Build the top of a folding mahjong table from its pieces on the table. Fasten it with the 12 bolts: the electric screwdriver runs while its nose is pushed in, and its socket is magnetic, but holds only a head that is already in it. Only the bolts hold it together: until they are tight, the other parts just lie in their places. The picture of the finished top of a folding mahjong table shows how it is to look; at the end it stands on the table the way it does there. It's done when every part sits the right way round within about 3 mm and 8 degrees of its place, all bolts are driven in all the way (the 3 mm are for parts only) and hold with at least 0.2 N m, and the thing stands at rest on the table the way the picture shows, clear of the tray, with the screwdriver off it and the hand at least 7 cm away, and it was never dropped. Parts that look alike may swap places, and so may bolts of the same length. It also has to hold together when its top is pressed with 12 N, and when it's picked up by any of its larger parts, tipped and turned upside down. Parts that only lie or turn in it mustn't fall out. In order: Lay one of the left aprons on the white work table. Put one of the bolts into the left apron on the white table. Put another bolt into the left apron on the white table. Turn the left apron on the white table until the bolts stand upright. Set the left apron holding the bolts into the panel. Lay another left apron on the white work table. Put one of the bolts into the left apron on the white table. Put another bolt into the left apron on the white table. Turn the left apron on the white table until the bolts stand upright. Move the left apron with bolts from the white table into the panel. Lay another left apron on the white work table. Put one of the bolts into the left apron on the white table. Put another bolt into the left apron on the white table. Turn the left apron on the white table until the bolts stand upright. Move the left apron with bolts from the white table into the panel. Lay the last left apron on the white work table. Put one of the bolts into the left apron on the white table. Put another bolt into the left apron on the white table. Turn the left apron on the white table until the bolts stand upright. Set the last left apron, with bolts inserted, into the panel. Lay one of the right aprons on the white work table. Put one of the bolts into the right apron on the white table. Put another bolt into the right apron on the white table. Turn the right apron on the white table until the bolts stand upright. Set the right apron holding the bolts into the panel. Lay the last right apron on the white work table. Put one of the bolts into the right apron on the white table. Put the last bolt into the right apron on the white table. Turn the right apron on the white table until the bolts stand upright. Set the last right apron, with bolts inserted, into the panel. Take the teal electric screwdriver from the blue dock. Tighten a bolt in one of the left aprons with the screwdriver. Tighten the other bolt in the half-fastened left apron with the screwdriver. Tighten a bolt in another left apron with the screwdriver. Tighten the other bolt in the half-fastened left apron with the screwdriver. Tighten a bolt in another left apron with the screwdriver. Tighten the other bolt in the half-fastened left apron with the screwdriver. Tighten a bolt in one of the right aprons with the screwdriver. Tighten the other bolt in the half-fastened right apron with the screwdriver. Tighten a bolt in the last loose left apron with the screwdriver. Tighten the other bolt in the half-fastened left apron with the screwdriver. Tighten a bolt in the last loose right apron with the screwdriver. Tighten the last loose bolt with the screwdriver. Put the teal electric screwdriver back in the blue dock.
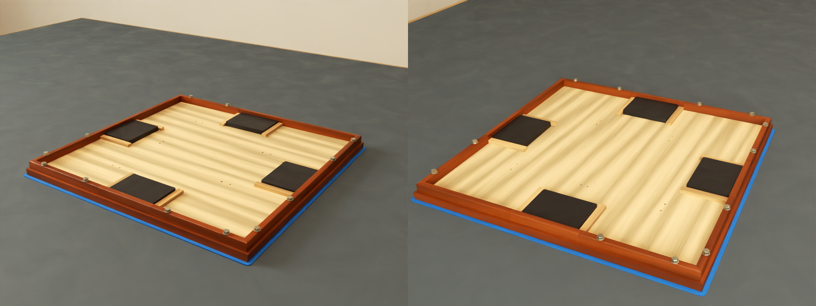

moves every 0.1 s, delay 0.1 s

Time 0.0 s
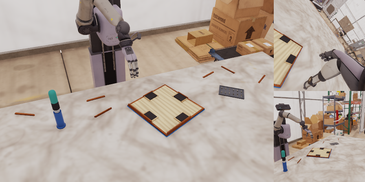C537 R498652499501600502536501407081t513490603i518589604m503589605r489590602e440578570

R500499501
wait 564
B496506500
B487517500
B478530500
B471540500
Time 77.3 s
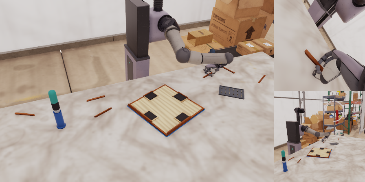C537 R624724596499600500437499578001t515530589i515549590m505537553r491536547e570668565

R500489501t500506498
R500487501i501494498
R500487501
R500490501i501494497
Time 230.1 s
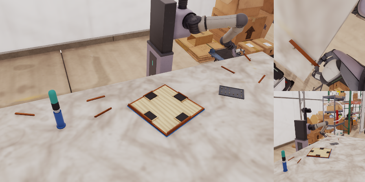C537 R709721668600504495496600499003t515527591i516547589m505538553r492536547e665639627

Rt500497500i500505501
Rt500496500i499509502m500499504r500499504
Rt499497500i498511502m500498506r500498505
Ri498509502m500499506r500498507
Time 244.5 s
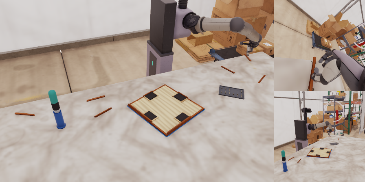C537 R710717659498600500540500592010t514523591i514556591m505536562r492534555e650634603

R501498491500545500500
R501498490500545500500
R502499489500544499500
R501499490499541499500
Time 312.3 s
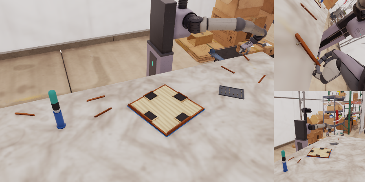C537 R706724669499600501400499492000t515530589i515549591m506537554r492535548e670651642

Ri502491495m500501499r500501499
hold
hold
Rr499501499
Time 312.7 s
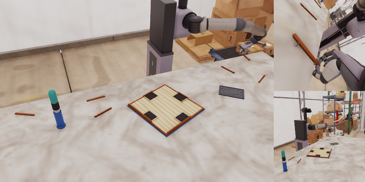C537 R706724669499600501400499492000t515530589i516549591m506538553r492536547e670651642

R499498500500501498500
R499497500500501496500
R499496500500501490500e496487482
R499495500500501485500
R498495501501501480500
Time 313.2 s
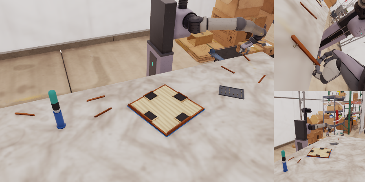C537 R706724668504600501400504493000t515530590i516549591m506538553r491536546e670649640

R498495501501502478500
R498497501501502477500
R498497501501502476500
R498498501501501476500e489483476
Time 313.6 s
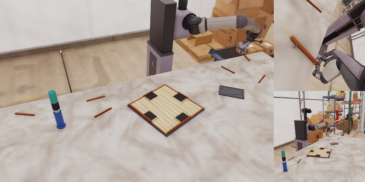C537 R707723668532595501405532496000t515530590i516549591m506538553r491536546e665639628

R498498501501501476500
R499498501501501477500
R499498501501502477500
R499498501500502477500
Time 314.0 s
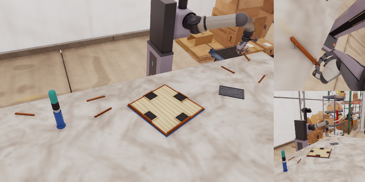C537 R708722668557582502418557498000t515530590i516549591m506538553r491536546e662634621

R498499501500502476500e493488495
R498499501500501476500
R498499501500501477500
R498499501499501477500e499496501
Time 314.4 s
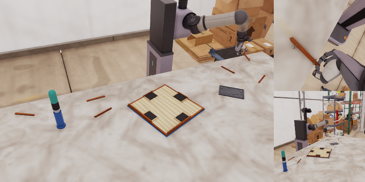C537 R708721668578563500437578500000t515530590i516549591m506538553r491536546e660629620

R498499501499502477500
R499500501500502476500
R500500501500502476500
R500500501500501476500
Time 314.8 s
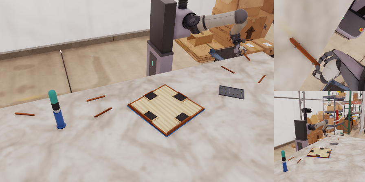C537 R709721668591542498458591500000t515530590i516549591m506538553r491536546e660630621

R500499501500501477500
R500499501500501480500
R500499501500501483500e506516503
R500499501500501488500
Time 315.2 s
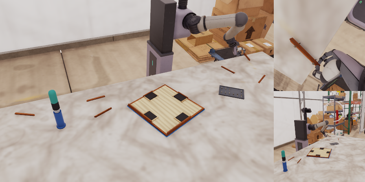C537 R709720668599514496486599501000t515530590i516548591m506538553r491536546e663637622

R500499501500500492500t502509496
hold
R500500500499500498500
hold
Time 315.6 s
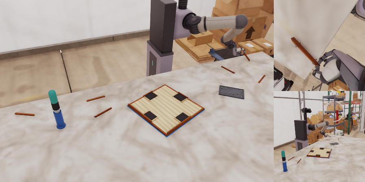C537 R709719668600505496495600501000t515530590i516548591m506538553r491536546e664639623

hold
hold
hold
hold
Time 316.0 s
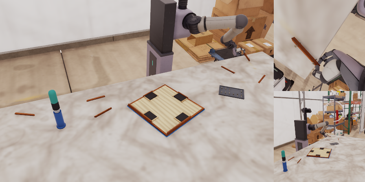C537 R709720668600505496496600501000t516530590i516548591m506538553r491536546e664639623

hold
hold
hold
Rt501509495
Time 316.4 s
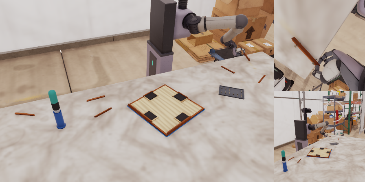C537 R709720668600505496495600501000t516530590i516548591m506538553r491536546e664639623

hold
hold
hold
hold
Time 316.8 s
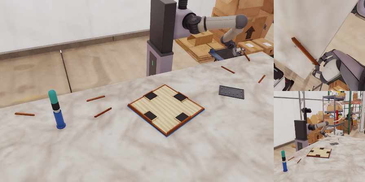C537 R709720668600505496496600501000t516530590i516548591m506538553r491536546e664639623

hold
hold
hold
hold
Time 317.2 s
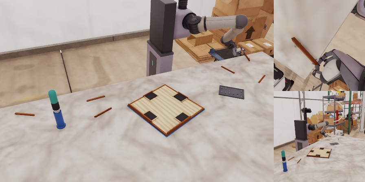C537 R709720668600505496496600501000t516530590i516548591m506538553r491536546e664639623

hold
hold
hold
hold
hold
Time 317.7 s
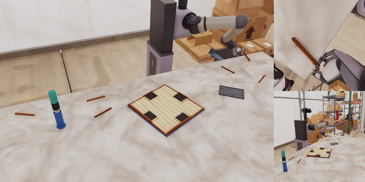C537 R709720668600505496496600501000t516530590i516548591m506538553r491536546e664639623

hold
hold
hold
Ri501492496
hold
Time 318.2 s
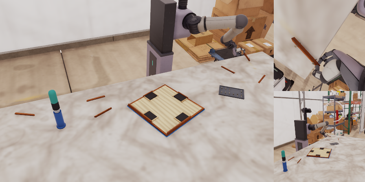C537 R709720668600505496496600501000t516530590i516548591m506538553r491536546e664639623

hold
hold
hold
hold
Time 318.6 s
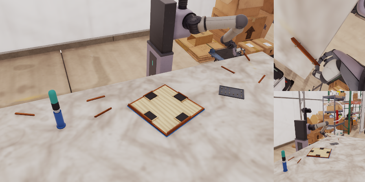C537 R709720668600505496495600501000t516530590i516548591m506538553r491536546e664639623

hold
hold
hold
hold
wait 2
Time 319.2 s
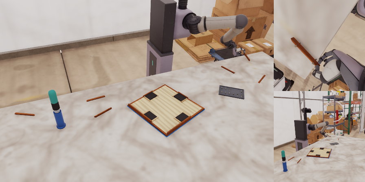C537 R709720668600505496495600501000t516530590i517548591m506538553r491536546e664639623

hold
hold
hold
hold
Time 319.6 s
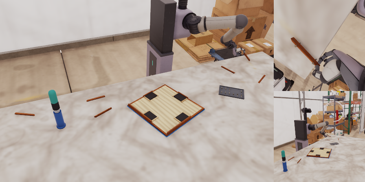C537 R709720668600505496495600501000t516530590i517548591m506538553r491536546e664639623

hold
hold
hold
hold
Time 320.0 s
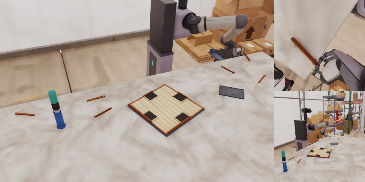C537 R709720668600505496495600501000t516530590i517548591m506538553r491536546e664639623

hold
hold
hold
hold
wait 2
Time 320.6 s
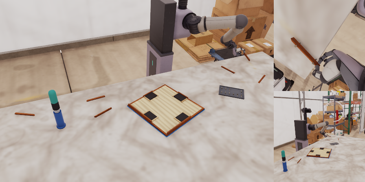C537 R709720668600505496495600501000t516530590i517548591m506538553r491536546e664639623

hold
hold
hold
hold
hold
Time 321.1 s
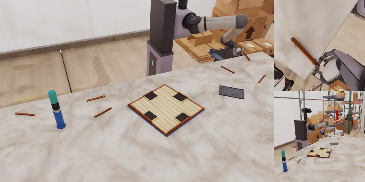C537 R709720668600505496495600501000t516530590i517548591m506538553r491536546e664639623

hold
hold
hold
hold
hold
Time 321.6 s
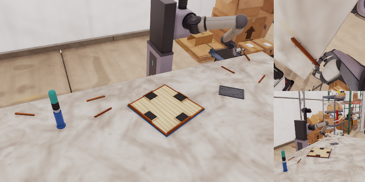C537 R709720668600505496495600501000t516530590i517548591m506538553r491536546e664639623

Ri500493496
hold
hold
Rt502509495
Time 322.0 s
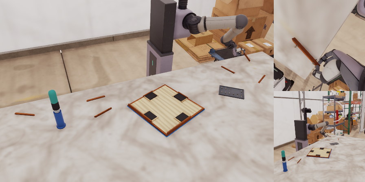C537 R709720668600505496495600500000t515530590i515548591m506538553r491536546e664639623

hold
Rt502510495i502492496
Rt501510495
hold
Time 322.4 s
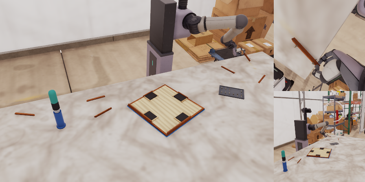C537 R709720668600505496495600501000t516531590i516548591m506538553r491536546e664639623

hold
hold
hold
hold
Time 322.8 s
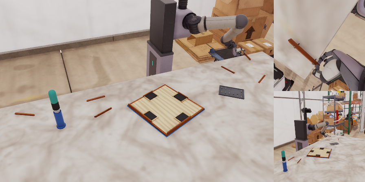C537 R709720668600505496495600501000t516531590i517548591m506538553r491536546e664639623

hold
hold
hold
hold
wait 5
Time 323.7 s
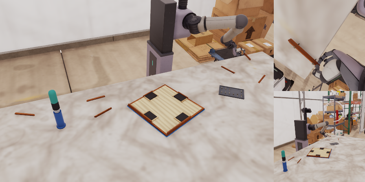C537 R709720668600505496495600501000t516531590i517548591m506538553r491536546e664639623

hold
hold
hold
hold
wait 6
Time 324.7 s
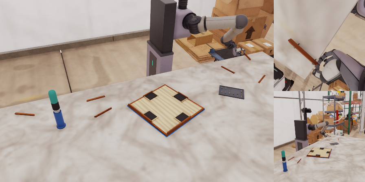C537 R709720668600505496495600501000t516531590i517548591m506538553r491536546e664639623

hold
hold
hold
hold
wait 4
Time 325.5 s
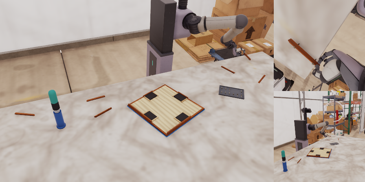C537 R709720668600505496495600501000t516531590i517548591m506538553r491536546e664639623

hold
hold
hold
hold
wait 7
